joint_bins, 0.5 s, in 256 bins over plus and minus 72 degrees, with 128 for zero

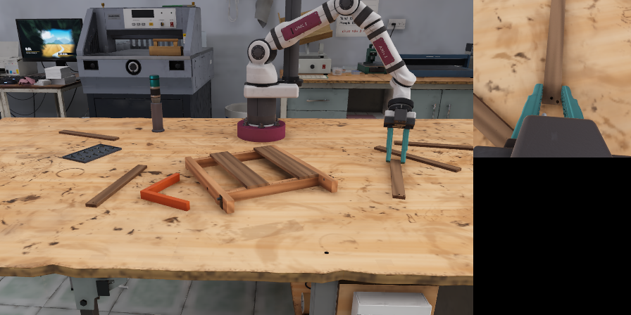R joints -70 56 91 -68 53 116, 289 372 18, 55 -17 -82, -29 -96 0, 27. Camera 1349 -32 384, -94 -4 -33, -4 100 -1

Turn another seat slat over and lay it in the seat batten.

147 106 122 177 133 63 80
